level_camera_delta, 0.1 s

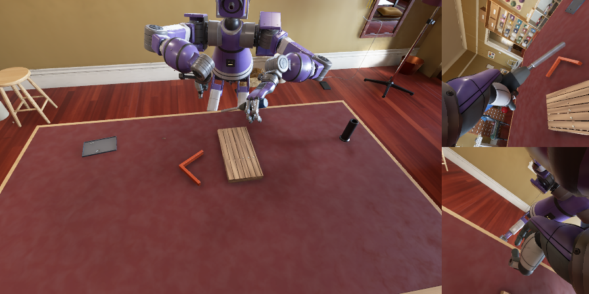R -84 598 881, 0 100 0, -10 0 100, 2, tips 18 34 106, 19 60 108, 6 44 74, -10 40 66. L 147 555 670, 8 84 -54, 78 29 56, 0, tips 18 -68 114, 21 -74 125, 4 -42 121, -13 -61 121. Base. Camera 789, 1 73 68, 100 -2 0

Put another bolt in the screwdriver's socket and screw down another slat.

R500500500500500500499t500500501i500500500m500500500r500500500 L500500500500500500500t503478484i500510498m501503500 B519475500
